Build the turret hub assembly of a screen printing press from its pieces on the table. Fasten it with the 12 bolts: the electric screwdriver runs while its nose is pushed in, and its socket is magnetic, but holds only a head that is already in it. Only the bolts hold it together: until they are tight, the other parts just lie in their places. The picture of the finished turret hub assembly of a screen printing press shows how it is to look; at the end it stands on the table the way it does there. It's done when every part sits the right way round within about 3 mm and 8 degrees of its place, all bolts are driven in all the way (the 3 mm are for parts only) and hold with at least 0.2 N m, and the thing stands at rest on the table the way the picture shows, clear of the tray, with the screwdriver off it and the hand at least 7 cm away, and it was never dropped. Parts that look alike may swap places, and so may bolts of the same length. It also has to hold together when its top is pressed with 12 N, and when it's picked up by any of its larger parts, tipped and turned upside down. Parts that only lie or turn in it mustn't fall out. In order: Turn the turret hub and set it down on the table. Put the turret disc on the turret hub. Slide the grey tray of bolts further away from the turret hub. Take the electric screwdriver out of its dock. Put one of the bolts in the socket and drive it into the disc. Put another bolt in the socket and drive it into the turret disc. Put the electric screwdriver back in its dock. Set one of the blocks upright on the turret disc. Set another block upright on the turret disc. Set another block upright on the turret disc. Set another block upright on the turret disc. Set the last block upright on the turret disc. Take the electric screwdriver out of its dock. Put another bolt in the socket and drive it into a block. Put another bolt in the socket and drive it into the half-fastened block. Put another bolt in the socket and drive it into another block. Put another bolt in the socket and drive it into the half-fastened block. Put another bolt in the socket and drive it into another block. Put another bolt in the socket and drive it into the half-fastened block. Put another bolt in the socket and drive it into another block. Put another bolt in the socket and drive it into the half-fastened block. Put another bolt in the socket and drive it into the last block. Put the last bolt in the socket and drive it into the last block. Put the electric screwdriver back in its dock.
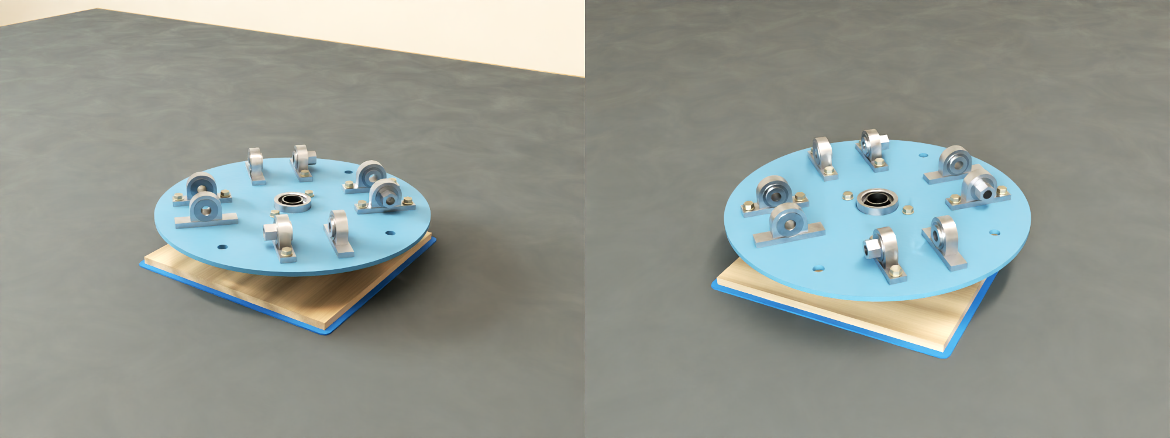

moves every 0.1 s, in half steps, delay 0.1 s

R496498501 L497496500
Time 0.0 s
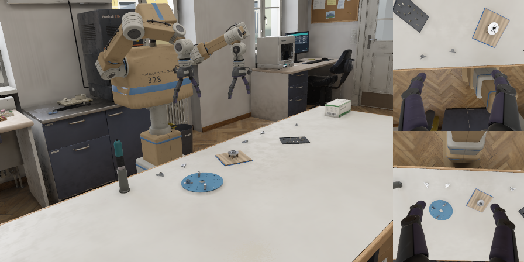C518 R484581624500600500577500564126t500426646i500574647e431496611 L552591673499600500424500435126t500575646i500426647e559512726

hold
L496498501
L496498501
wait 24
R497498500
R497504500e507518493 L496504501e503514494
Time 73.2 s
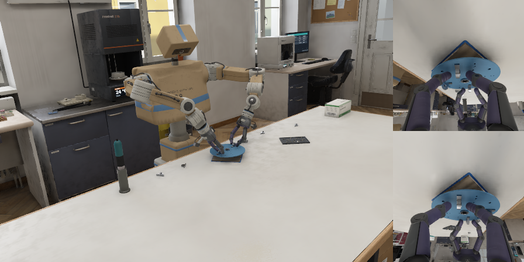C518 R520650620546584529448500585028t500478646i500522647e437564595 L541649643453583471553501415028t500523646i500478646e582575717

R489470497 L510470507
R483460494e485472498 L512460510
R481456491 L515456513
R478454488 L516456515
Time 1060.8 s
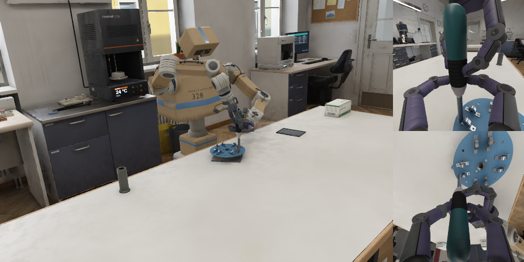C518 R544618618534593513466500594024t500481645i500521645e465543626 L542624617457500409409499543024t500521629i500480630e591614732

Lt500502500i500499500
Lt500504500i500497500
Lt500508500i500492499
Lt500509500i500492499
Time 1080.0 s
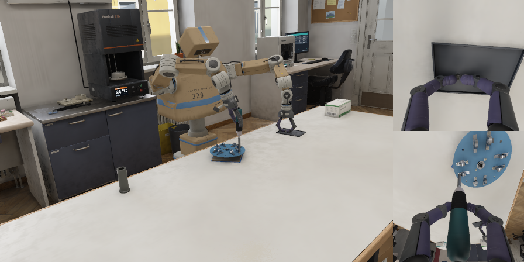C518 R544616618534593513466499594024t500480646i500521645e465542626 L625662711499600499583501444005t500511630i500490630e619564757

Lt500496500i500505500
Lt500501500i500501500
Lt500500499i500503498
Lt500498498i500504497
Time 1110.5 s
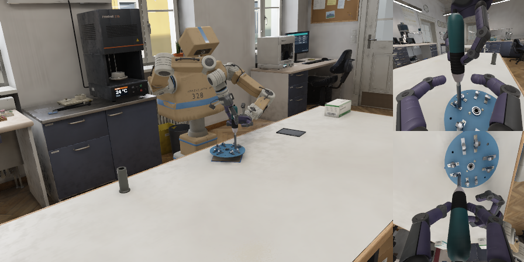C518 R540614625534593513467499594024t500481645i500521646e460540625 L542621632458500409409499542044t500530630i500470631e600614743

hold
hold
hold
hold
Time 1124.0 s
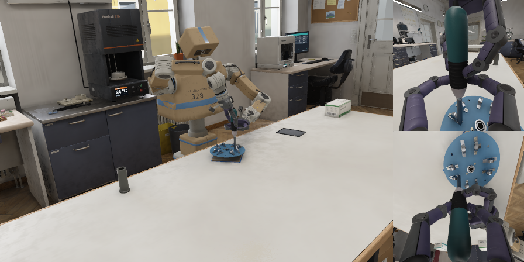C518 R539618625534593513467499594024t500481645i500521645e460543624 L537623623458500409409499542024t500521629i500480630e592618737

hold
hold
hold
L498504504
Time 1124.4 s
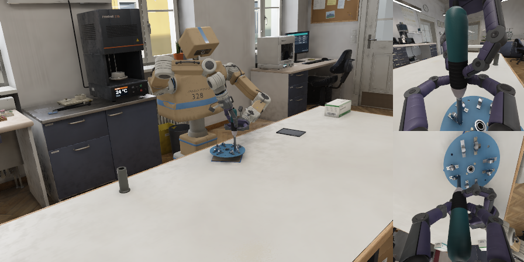C518 R539618625534593513467499594024t500481645i500521645e460543624 L537623623458500409409499542024t500521629i500480630e592618737

hold
L498502504
R500500503
hold
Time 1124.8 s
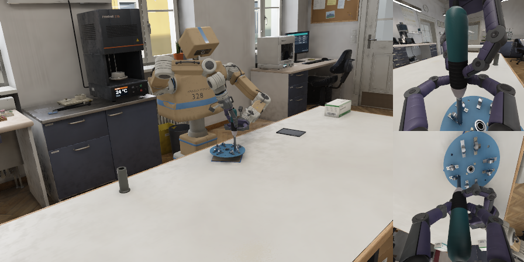C518 R539618625534593513467499594024t500481645i500521645e460543624 L537623623458500409409499542024t500521629i500480630e592618737

hold
hold
L498504504
hold
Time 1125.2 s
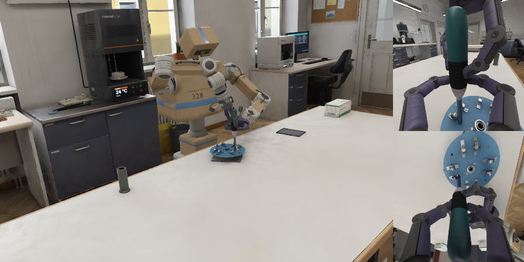C518 R539618625534593513467499594024t500481645i500521645e460543624 L537623623458500409409499542024t500521629i500480630e592618737

hold
hold
hold
Lt500489495i500519491
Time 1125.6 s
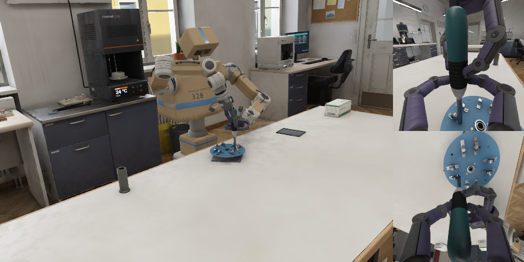C518 R539618625534593513467499594024t500481645i500521645e460543624 L537623623458499409409499542024t500521629i500480630e592618737

Lt500497499i500505499
Lt500502500i500499500
Lt500504500i500497500
Lt500506500i500494499
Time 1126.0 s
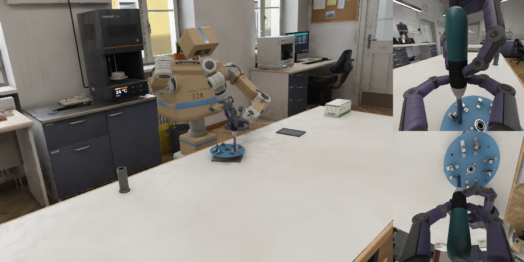C518 R539618624534593513467499594024t500481645i500521645e460543624 L537623623458500409409499542027t500522630i500478631e592618737

R498500504 L499496501t500509501i500491499
Lt500506500i500492499
Li500496500
hold
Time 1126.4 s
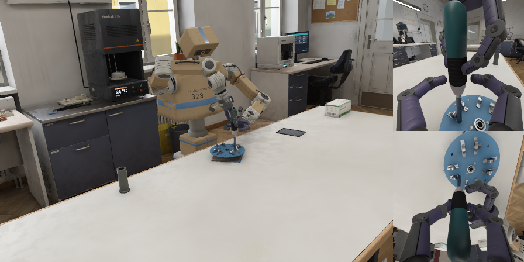C518 R539617625534593513467499594024t500481645i500521645e460543624 L537624623458500409409499542044t500531630i500470630e592618737

R497498503 Li500501501
R497494503 L502498509t500499500
R500490503 L512498527i500501500
R501490504 L525498548
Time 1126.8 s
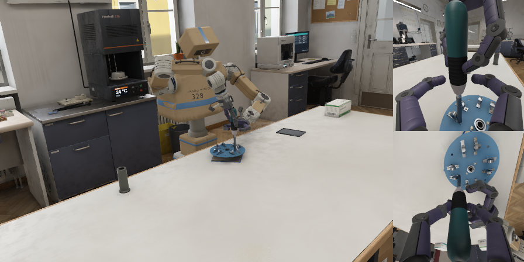C518 R539617624534593513467499594024t500481645i500521645e460543624 L537624624458500409409499542045t500531630i500470631e592618737

R503490506 L537496564
L545492573e548490564
L558488574
L567486569
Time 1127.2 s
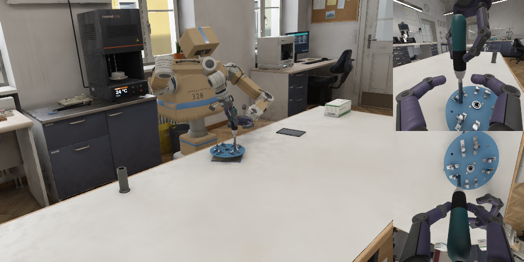C518 R539616625533593513467499594024t500481645i500521645e460543624 L545624636458500409409499542044t500530630i500470631e600618749

L577488565
L580488563e543468572
L577490562
L578488567
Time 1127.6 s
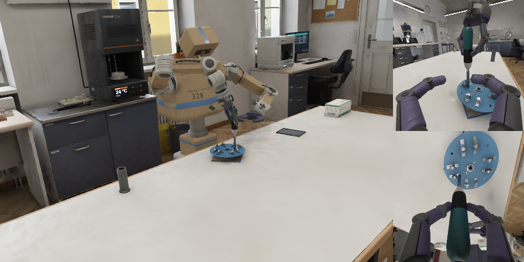C518 R539616625533593513467499594024t500481645i500521645e460543624 L560621650458500409409499542044t500530630i500470631e610613765

L574486565
L573486564
L574486562e515458563
L578486564
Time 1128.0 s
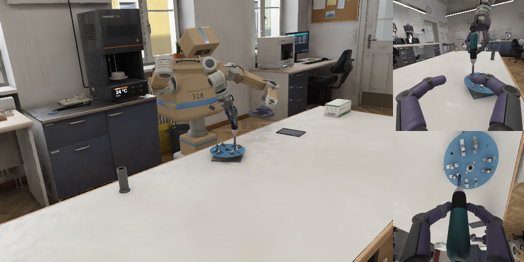C518 R539616625533593513467499594024t500481645i500521645e460543624 L577619664458500409409499542044t500530630i500470631e615606782

L575486561
L574488559
L575488561
L574488562
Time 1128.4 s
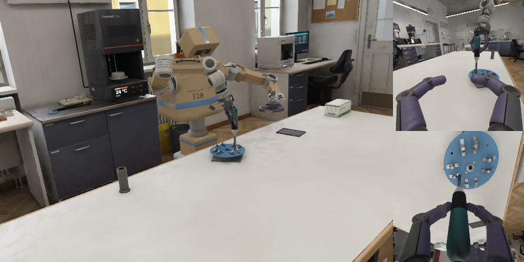C518 R540616625533593513467499594024t500481645i500521645e460543624 L593617678458500409409499542044t500530630i500470631e616597795

L573486564
L571484562
L567484558
L560486550
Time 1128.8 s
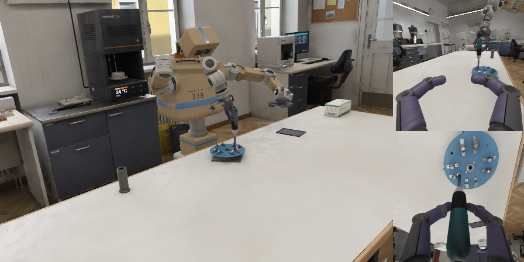C518 R540616625533593513467499594024t500481645i500521645e460543624 L610614691458500409409499542044t500530630i500470631e615591805

L549490542
L544492536
L536492530
L526492525
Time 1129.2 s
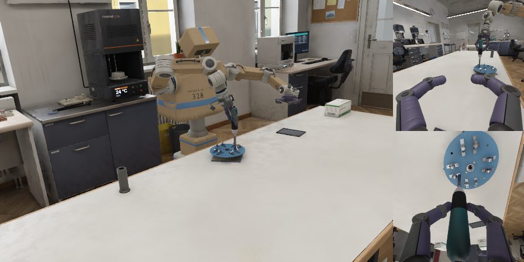C518 R540616625533593513467499594024t500481645i500521645e460543624 L622613701458500409409499542044t500530630i500470631e614588808

L516494518
L510494510
hold
L499496501
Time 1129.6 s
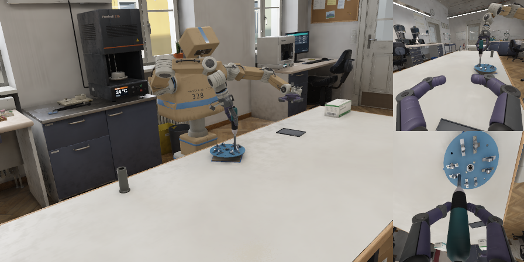C518 R540616625533593513467499594024t500481645i500521645e460543624 L627612705458500409409499542044t500530630i500470631e613588809

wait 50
Rt500528486
hold
hold
hold
hold
hold
hold
hold
hold
hold
hold
hold
hold
hold
hold
hold
hold
hold
hold
hold
R496494501
R496488501
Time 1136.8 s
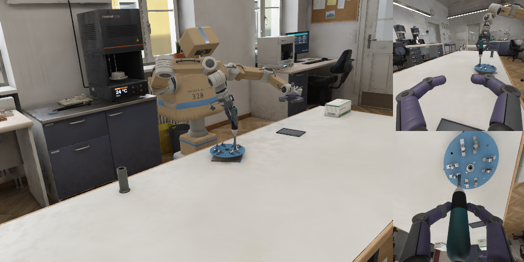C518 R540616625533593513467499594024t500481645i500521645e460543624 L627612705458500409409499542044t500530630i500470631e613588809

R497478500
R497468500
R496460501
R497446500
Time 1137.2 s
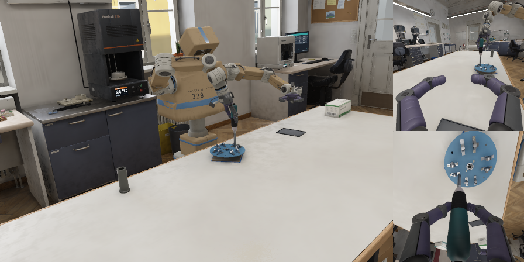C518 R539611625533593513467499594024t500481645i500521645e460541625 L627612705458500409409499542044t500530630i500470631e613588809

R497436500
R497434503
R496440501
R496450501
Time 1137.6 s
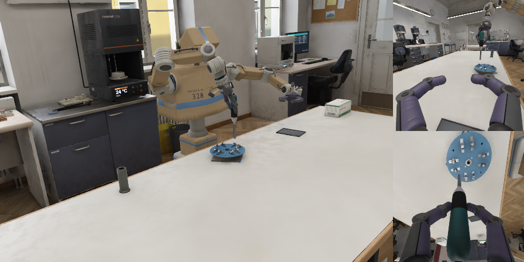C518 R539599625534593513467499594024t500481645i500521645e460535629 L627612705458500409409499542044t500530630i500470631e613588809

R496460501
R499470501
R499480501
R496488501
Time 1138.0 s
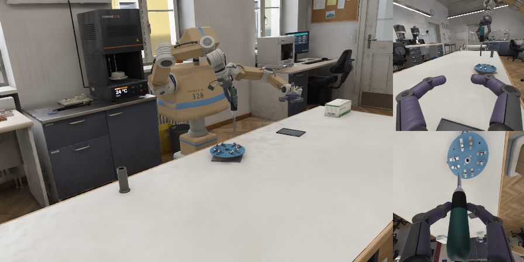C518 R540592625533593513467499594024t500481645i500521645e461531632 L627612705458500409409499542044t500530630i500470631e613588809

hold
hold
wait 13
B500499500
B500493500
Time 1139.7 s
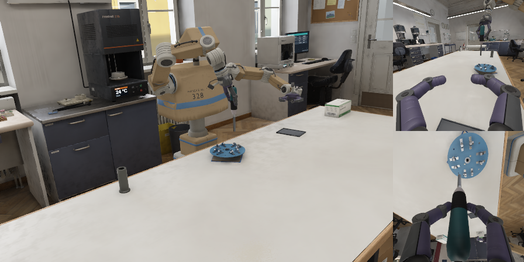C518 R539591625533593513467499594024t500481645i500521645e461530633 L627612705458500409409499542044t500530630i500470631e613588809

B500483500
B500473501
B500464501
B500457501
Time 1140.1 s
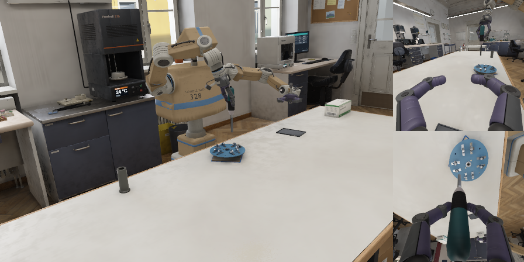C518 R535591621533593513467499594024t500481645i500521645e456530628 L622612701458500409409499542044t500530630i500470631e608588805

B500448501
B501443501
B501437501
B500435501
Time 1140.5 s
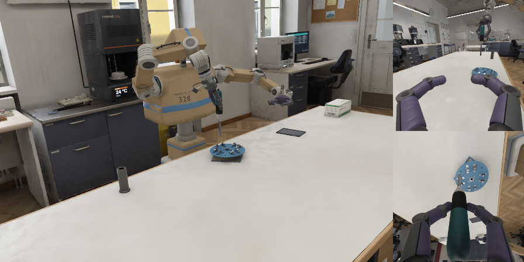C518 R518591607533593513466499594024t500481645i500521645e440530614 L605612688458500409409499542044t500530630i500470631e591588791

B500432501
B500431501
B500431501
B500435501
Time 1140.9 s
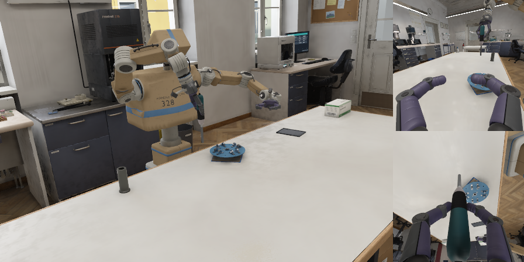C518 R496591588533593513466499594024t500481645i500521645e418530595 L583612669458500409409499542044t500530630i500470631e569588773

B500440501
B500445501
B501452501
B501459500
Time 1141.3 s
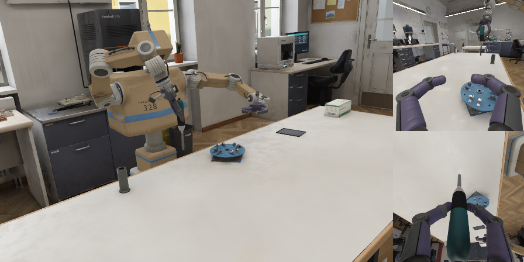C518 R476591571533593513466499594024t500481645i500521645e398530578 L563612652459500409409499541044t500530630i500470631e549588756

L499498501 B500468500
B500477501
B500487501
hold
